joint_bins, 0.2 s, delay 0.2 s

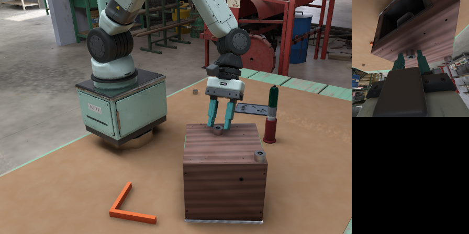R joints -4 33 12 116 -54 45 -47, 443 -33 213, 13 -46 -88, 96 26 0, 36. Camera 890 -694 634, -61 66 -45, 75 66 -4

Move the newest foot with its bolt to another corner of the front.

128 128 128 128 128 128 128 98
